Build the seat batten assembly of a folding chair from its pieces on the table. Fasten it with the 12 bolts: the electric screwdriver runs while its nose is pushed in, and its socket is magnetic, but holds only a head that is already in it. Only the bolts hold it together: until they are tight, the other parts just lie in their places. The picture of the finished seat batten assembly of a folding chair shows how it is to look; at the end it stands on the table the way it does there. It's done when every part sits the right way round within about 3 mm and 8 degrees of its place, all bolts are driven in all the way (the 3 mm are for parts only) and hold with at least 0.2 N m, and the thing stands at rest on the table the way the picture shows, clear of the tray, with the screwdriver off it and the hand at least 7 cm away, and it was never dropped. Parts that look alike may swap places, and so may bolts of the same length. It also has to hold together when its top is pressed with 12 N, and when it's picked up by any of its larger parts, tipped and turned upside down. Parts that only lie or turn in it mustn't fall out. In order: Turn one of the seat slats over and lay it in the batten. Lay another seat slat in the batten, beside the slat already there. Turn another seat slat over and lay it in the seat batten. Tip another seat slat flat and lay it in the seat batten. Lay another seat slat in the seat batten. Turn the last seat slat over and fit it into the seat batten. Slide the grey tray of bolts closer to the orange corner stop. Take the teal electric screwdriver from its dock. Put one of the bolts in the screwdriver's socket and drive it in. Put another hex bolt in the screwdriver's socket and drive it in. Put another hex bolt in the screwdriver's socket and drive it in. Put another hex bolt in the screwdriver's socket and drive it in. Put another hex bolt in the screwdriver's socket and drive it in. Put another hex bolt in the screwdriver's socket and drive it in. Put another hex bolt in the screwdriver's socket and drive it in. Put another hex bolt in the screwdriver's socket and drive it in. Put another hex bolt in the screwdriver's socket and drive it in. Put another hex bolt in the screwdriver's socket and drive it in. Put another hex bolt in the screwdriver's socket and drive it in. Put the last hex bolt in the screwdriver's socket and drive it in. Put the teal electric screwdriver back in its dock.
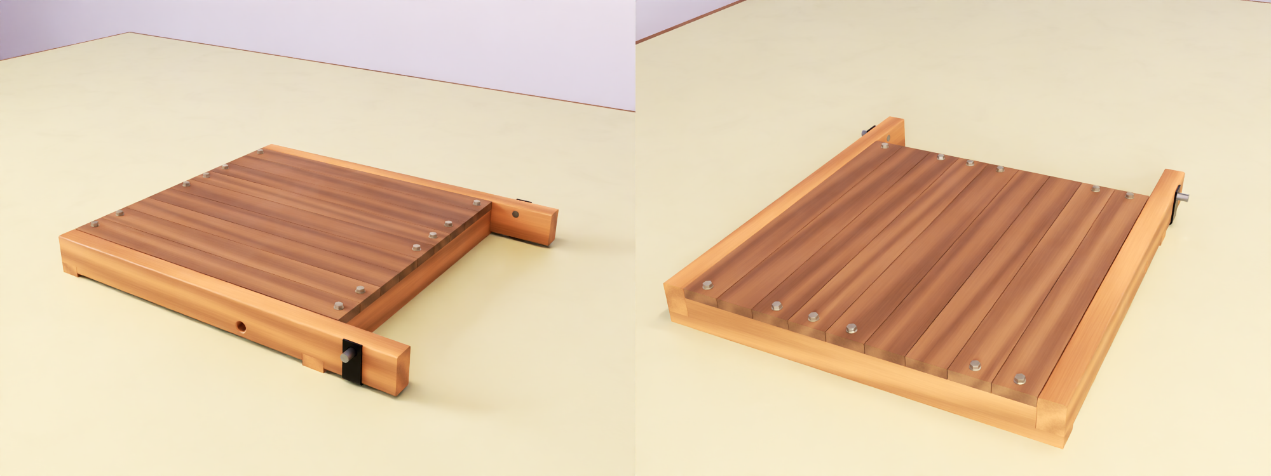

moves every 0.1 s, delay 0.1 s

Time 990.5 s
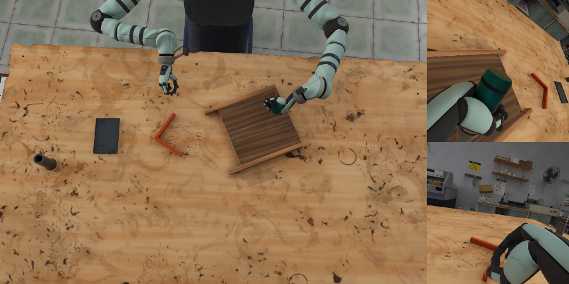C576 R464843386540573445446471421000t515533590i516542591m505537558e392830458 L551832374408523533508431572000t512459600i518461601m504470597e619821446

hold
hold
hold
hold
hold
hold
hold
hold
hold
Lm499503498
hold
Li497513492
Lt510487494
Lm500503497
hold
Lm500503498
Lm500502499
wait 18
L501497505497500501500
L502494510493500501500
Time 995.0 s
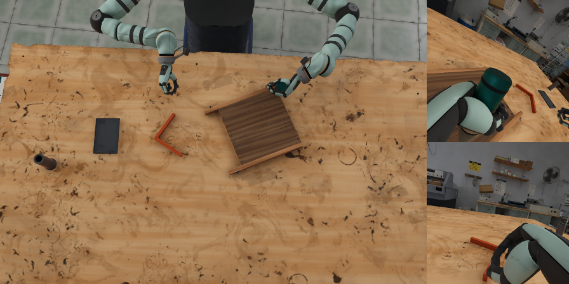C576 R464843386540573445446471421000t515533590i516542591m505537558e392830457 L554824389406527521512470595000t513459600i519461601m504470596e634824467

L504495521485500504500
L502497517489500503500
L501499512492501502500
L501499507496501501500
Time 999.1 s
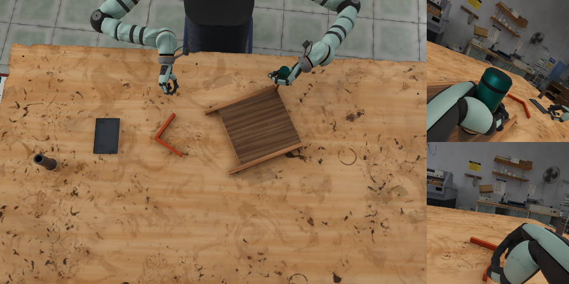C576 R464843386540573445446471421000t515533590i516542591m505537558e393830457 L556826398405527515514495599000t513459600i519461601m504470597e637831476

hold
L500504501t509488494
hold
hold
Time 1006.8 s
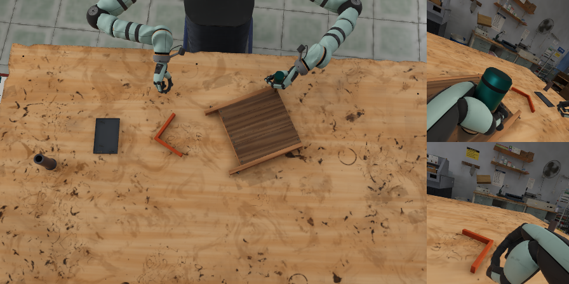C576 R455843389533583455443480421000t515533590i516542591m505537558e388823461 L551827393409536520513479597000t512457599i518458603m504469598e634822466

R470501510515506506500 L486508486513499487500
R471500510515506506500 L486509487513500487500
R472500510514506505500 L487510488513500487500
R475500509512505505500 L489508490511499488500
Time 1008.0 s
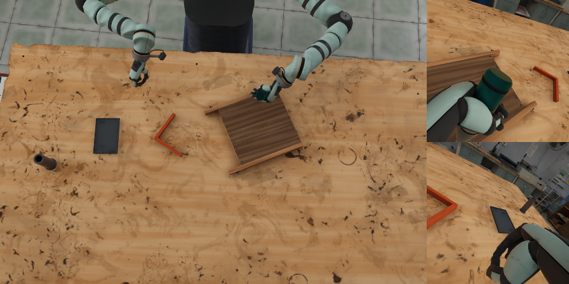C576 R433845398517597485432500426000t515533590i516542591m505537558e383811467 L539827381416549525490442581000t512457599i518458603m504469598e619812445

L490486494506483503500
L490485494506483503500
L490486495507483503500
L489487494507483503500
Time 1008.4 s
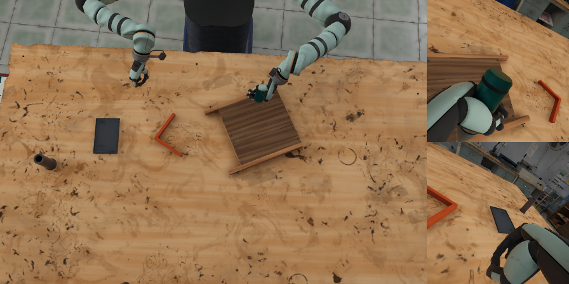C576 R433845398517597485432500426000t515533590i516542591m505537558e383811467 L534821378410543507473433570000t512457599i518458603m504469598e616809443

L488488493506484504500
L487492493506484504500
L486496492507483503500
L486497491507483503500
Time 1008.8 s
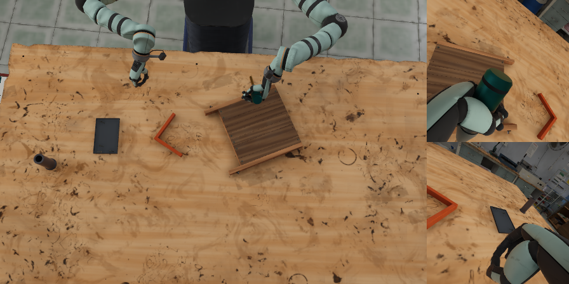C576 R433845398517597485432500426000t515533590i516542591m505537558e383811467 L528818374408538488462425554000t512457599i518458603m504469598e611808439

L485498491507483503500
L485498491507483503500
L485498491507483503500
L485499491506484503500
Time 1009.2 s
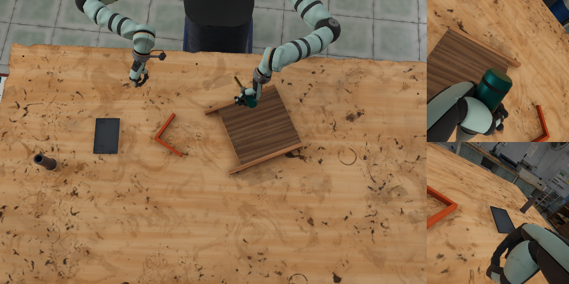C576 R433845398517597485432500426000t515533590i516542591m505537558e383811467 L521818367413535466454417531000t512457599i518458603m504469598e603806434

L486498492506484503500m500501499
L487501493507483504500
L487505494507483504500m500501500
L488508494507483503500
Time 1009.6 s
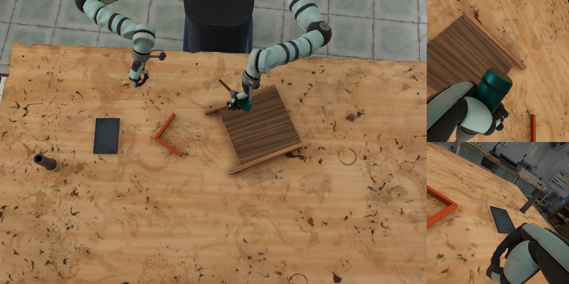C576 R433845398517597485432500426000t515533590i516542591m505537558e383811467 L515819363420534450454412513000t512457599i518458603m504469598e594805429

L489510494507483503500
L489511494507483503500
L488510494507484503500
L489510495507484503500
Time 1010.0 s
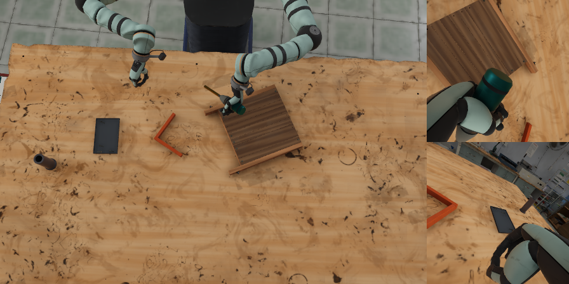C576 R433845398517597485432500426000t515533590i516542591m505537558e383811467 L510824359433537435458410492000t512457599i518458603m504469598e584806426

L489510495506483503500
L491507495505486503500
L493504497504490503500
L496502499503494501500t505485491
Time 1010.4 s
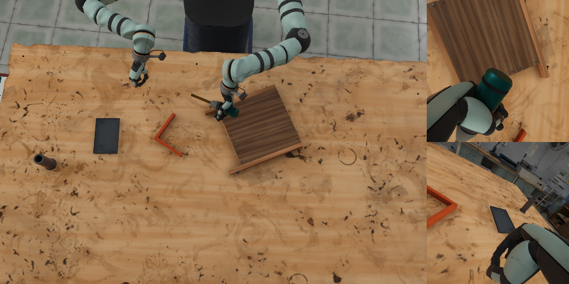C576 R433845398517597485432500426000t515533590i516542591m505537558e383811467 L506829356447540425466409475000t512457599i518458603m504469598e576807425

L500500501501497500500
L501498502
hold
L501498502501501500500
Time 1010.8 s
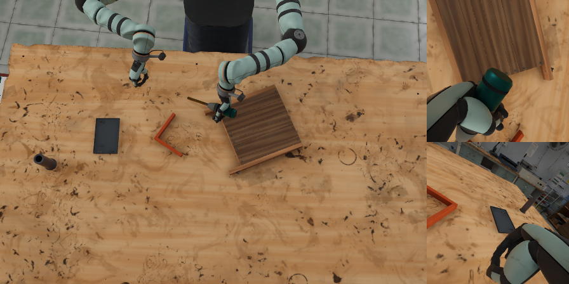C576 R433845398517597485432500426000t515533590i516542591m505537558e383811467 L505830356450541424468409473000t512457599i518458603m504469598e575807424

hold
B501499500
B506492500
B514481500
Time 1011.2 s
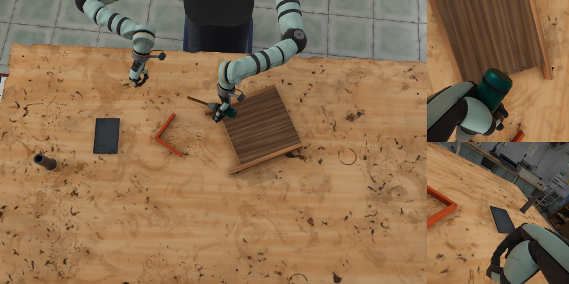C576 R433845398517597484432500426000t515533590i516542591m505537558e382811466 L505829356449541424468409472000t512456599i518458603m504469598e573807423

B522471500
B528462500
L497499499 B533456500
B535454500
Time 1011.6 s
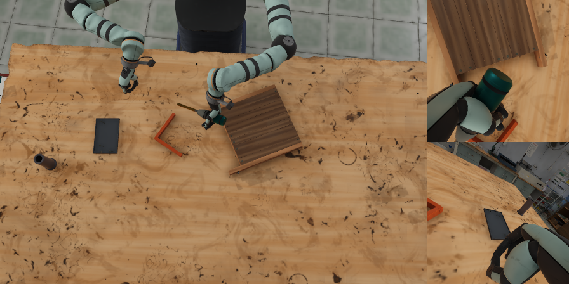C576 R418846387517597485432500426000t515533590i516542591m505537558e366812455 L490830345449541424468410472000t512456599i518458603m504469598e557807412

B534454500
B531457500
B527464500
B520474500
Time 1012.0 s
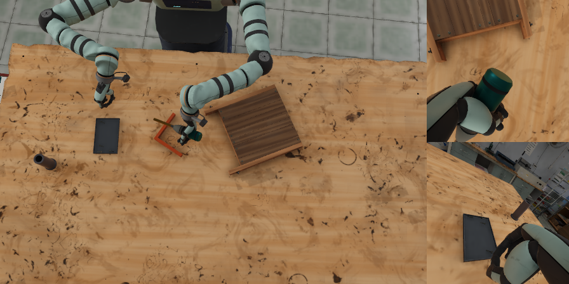C576 R395846372517597485432500426000t515533590i516542591m505537558e346811442 L467830330450542424467410472000t512456599i518458603m504469598e538807399

B512484500
hold
L503496504500500501500
hold
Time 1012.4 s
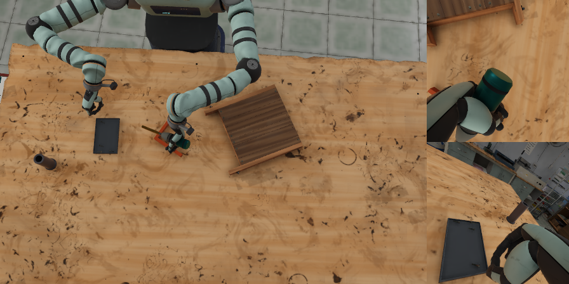C576 R391845370517597485432500426000t515533590i516542591m505537558e342811439 L463830327450541424468410472000t512456599i518458603m504469598e534807396

hold
hold
hold
hold
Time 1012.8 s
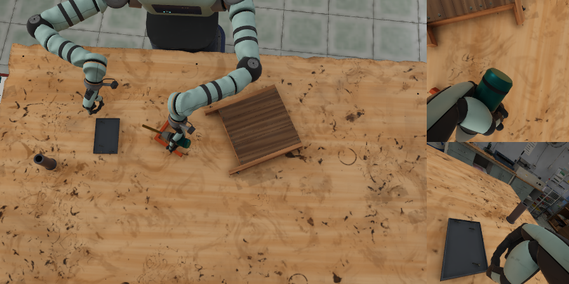C576 R391846370517597485432500426000t515533590i516542591m505537558e342811439 L463830327449541424468409472000t512456599i518458603m504469598e533807396

R502497502
hold
Lt506485492
hold
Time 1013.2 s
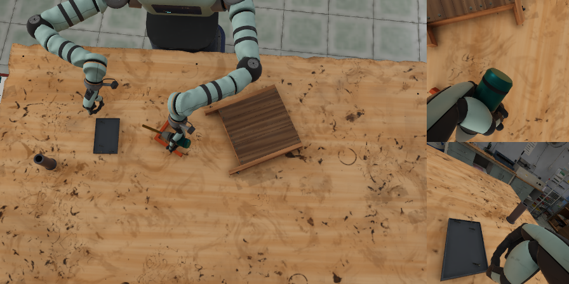C576 R392846370517597485432500426000t515533590i516542591m505537558e342811439 L463830328449541424468409472000t512457599i518458603m504469598e534807396

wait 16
Lt506485491
Li498510495
hold
hold
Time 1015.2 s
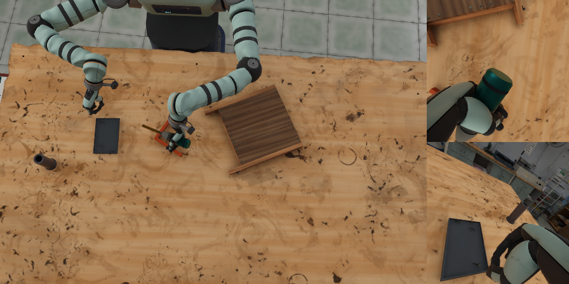C576 R392845370517597485432500426000t515533590i516542591m505537558e342811439 L463830328449541424468409472000t511457599i516458603m504470598e534807396

Lm500500501
Lt508484491m500499501
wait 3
R501501497500500501500i500501500
R501506489501499502500t500498500i500504500m500500502
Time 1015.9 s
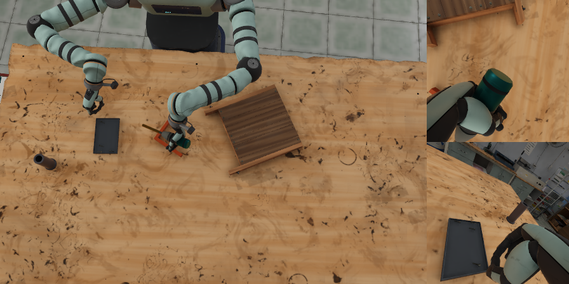C576 R392846369516597485432500426000t515533590i516542591m505537558e343812439 L463830328449541424468409472000t510457599i516458602m504470597e534807396

R500510483503499503500t500495501i499508501
R500512479503499503500i499508501
R501512477502499504500m500500502
R500512478502499504500
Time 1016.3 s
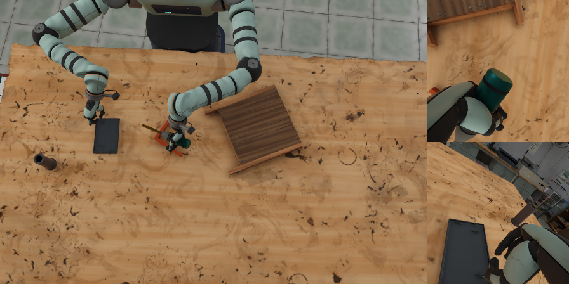C576 R391852360512599490434500425002t515529591i515550592m505537560e347817432 L463830327449541424468409472000t510457599i516458602m504470597e534807396

R500512478502499504500m500500502
R500513478502498504500
R500513478502498504500
R500513478502499504500 Lt508483490
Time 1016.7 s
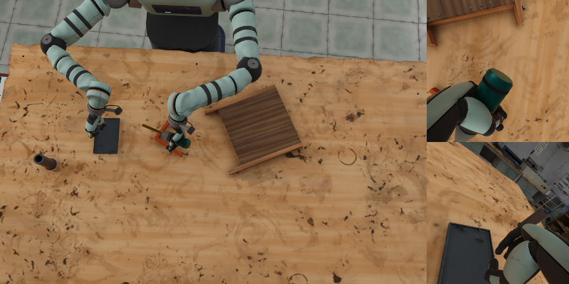C576 R390859350507600495435500424003t515528591i515551592m505537562e353822425 L464830328449541424468409472000t510457599i516458602m504470597e534807396

R500512478502499504500
R500512478502499504500
R501512484501499503500 Lm500499502
R501511493
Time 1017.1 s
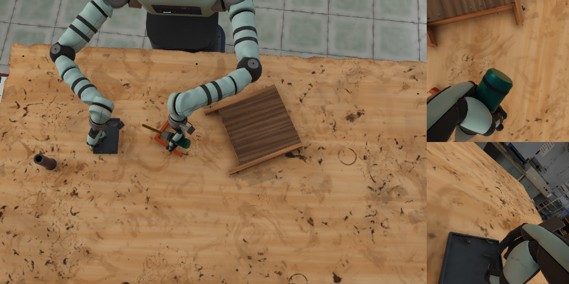C576 R390866340502600499437500423003t515528591i515551592m505537562e361826419 L464830327449541424468409472000t510457599i516458602m504470598e534807396

R501508499 Li501511495
R501504501
R501501501 Lm500499501
Li501510495
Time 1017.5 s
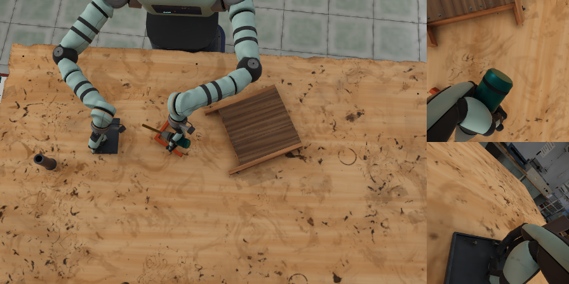C576 R390868340501600498437500423003t515528591i515551592m505537562e361828419 L464830328449541424468409472000t510457599i516459602m504470597e534807396

Rt500499500
Rt500503500i500497500
Rt499505500i500495500
Rt500505500
Ri501495501
Rt500503500i500496500
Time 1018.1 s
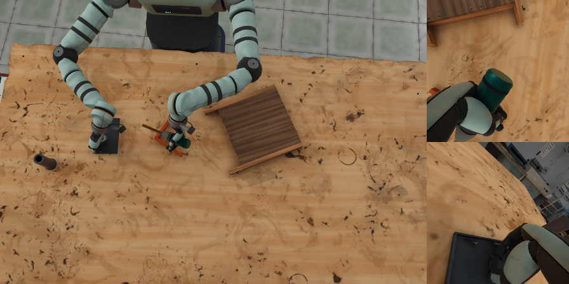C576 R390868340501600498437500423000t515532591i516546591m505537562e361828419 L464830328449541424468409472000t510458599i516459602m504470597e534807396

Rt500503500i500496500
R501499502t500500499i500499499 Lt509482490
R500499502t500501498m500500498 Lm500500501
R500498502
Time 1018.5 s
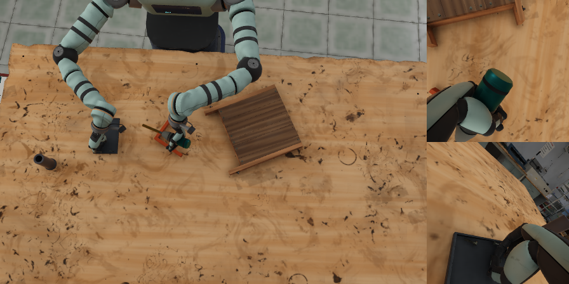C576 R390868340501600498437500423000t514533591i516544591m505537562e361828419 L464830328449541424468409472000t511458599i516459602m504470597e534807396

Ri500499500m500500497 Lt509482489
hold
hold
R501497501
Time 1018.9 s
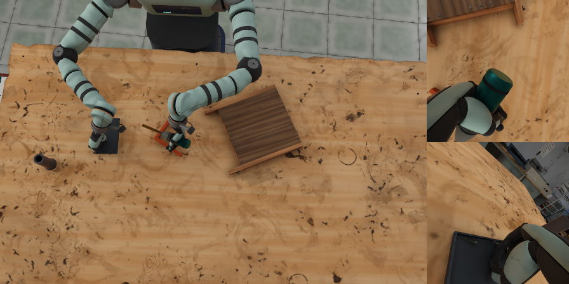C576 R390868340501600498437500423000t514533590i516544591m506537559e361828419 L464830328449541424468409472000t511458599i516459602m504470597e534807396

hold
Rm500500499
hold
hold
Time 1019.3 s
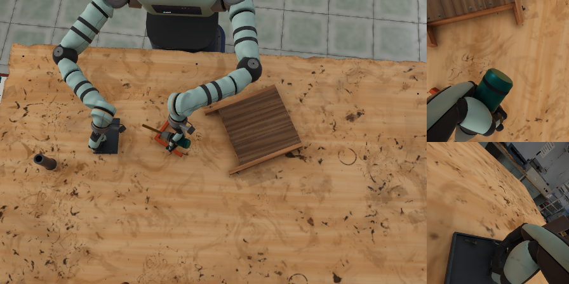C576 R390868340501600498437500423000t514533590i516544592m506537558e361828419 L464830328449541424468409472000t511458599i516459602m504470597e534807396

hold
Ri500498499
hold
hold
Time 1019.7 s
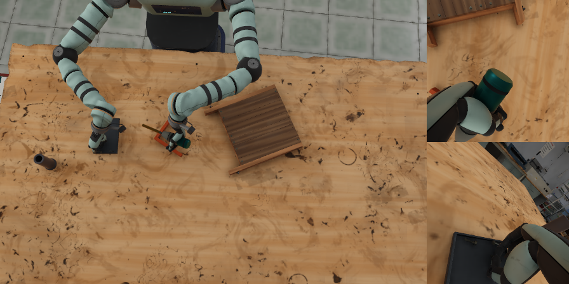C576 R390868340501600498437500423000t514533590i516544591m506537558e361828419 L464830328449541424468409472000t511458599i516459602m504470597e534807396

hold
Rt501501500
hold
hold
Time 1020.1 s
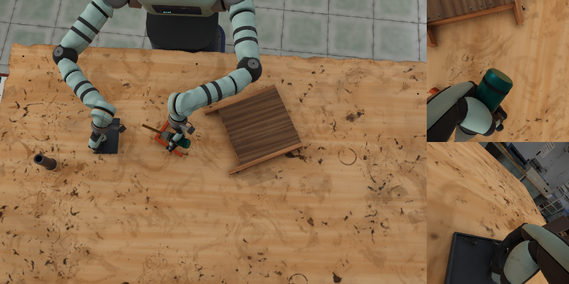C576 R390868340501600498437500423000t515533590i516544591m506537558e361828419 L464830328449541424468409472000t511458599i516459602m504470597e534807396

hold
hold
hold
Rt500501500 Lt509481489
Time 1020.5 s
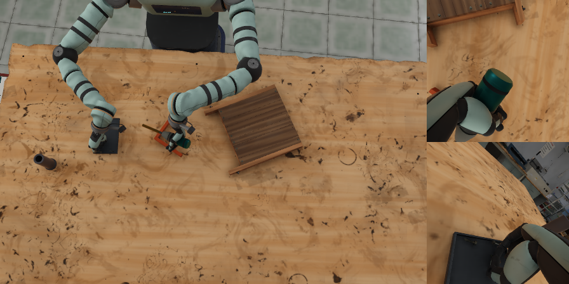C576 R390868340501600498437500423000t515533590i516544591m506537558e361828419 L464830328449541424468409472000t511458599i516459602m504470597e534807396

hold
hold
hold
hold
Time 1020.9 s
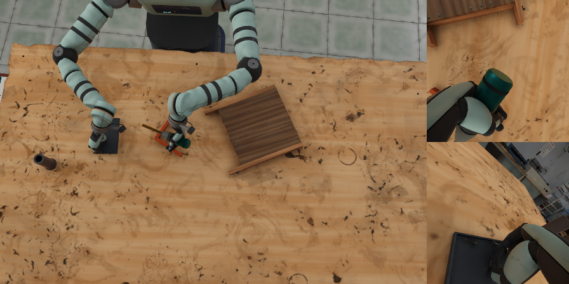C576 R390868340501600498437500423000t515533590i516544591m506537558e361828419 L464830328449541424468409472000t510458599i516459602m504470597e534807396

Lt509481488
hold
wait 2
R500497502
R500495502
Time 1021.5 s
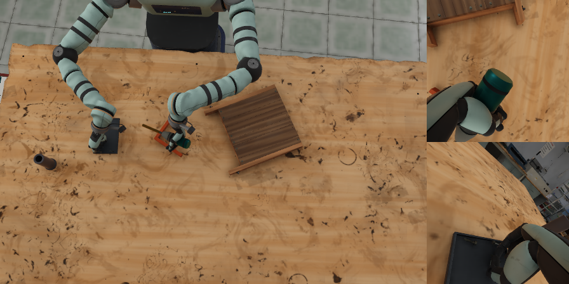C576 R390868340501600498437500423000t515533590i516544591m506537558e361828419 L464830328449541424468409472000t511457599i516459602m504470597e534807396

R501493502500501500500
R502492503500504500500
R503492504500508500500
R505494505500513500500
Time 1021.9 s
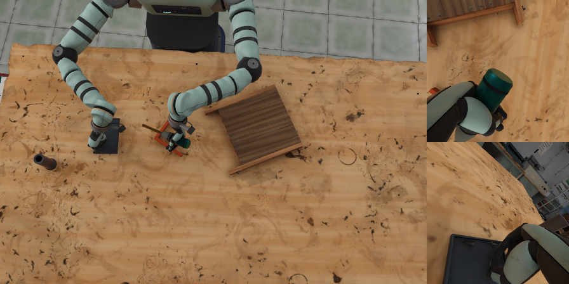C576 R391865341501600498432500427000t515533590i516544591m506537558e362827418 L464830328449541424468409472000t511457599i516459602m504470597e534807396

R506497506500517500500
R506498507500518500500
R506498507500518501500
R505498507500518501500
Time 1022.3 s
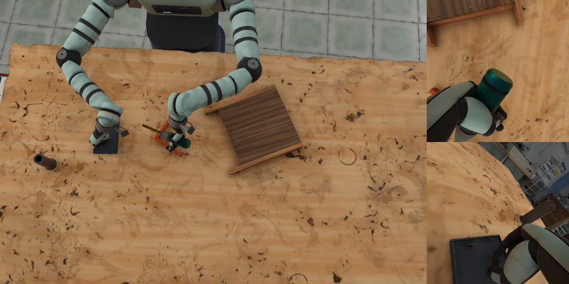C576 R393865343501600498415500448000t515533590i516544591m506537558e367826414 L464830328449541424468409472000t511457599i516459602m504470597e534807396

R506499506500516500500
R504502505500511500500
R503504504500506500500
R501503503500503500500
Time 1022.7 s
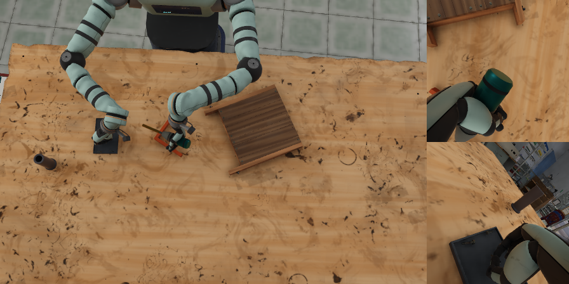C576 R395867344501600498407500464000t515533590i516544591m506537558e370825412 L464830328449541424468409472000t511457599i516459602m504470597e534807396

R500502502
Ri500499500
R501499502t500499500i500501500
Rt500498500i500502500
